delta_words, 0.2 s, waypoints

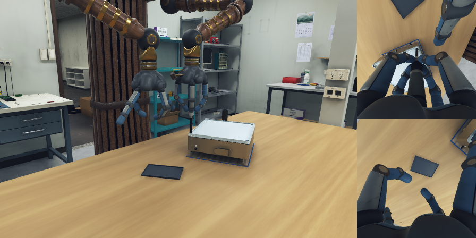R -106 227 893, 0 100 0, 82 0 -57, 40, tips 0 -30 163, 146 0 158, 0 30 163, -146 0 158. L 57 214 1027, 1 100 0, -100 1 -1, 22, tips 0 20 177, 19 0 176, 0 -22 178, -23 2 178. Base. Camera 1198, 0 25 97, 100 -1 0

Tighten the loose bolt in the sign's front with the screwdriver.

R away 1 close 1t500500500i500500500m500500500r500500500 L down 2 away 1 tipaway 0 close 14t500478485i470498478m498533476r535499475 B500500500
